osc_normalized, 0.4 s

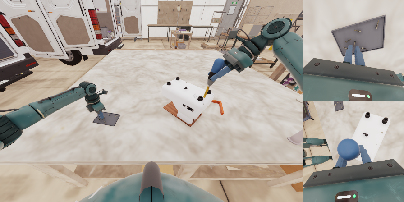R 536 -275 314, 13 60 -79, 98 -20 0, 36. L 542 319 35, 0 0 -100, -63 -77 0, 9. Base. Head 0 40. Camera 114 0 520, 77 0 -64, 0 -100 0

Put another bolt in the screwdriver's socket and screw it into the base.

[0.000, 0.000, 0.000, 0.000, 0.000, 0.000, 0.52, -0.004, 0.001, -0.009, 0.000, 0.000, 0.000, 0.65, 0.000, 0.000, 0.000, 0.000, 0.000]
